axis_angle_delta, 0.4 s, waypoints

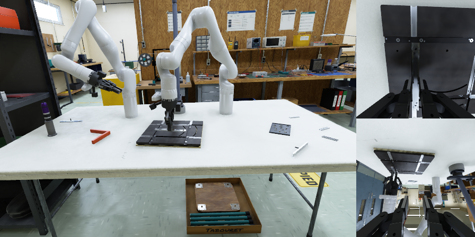R 319 -322 241, 0 87 -49, -100 0 0, 30. L 473 -30 80, -6 -3 -100, -99 14 6, 13. Camera 1373 41 430, -94 -3 -33, -2 100 -4

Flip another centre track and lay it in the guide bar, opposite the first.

right position: -3.9 -8.7 -3.4; rotation: -1.00 0.03 0.00 14.4
left position: 0.0 -0.3 -2.3; rotation: 0.98 0.05 -0.20 2.1; gripper: 0.8
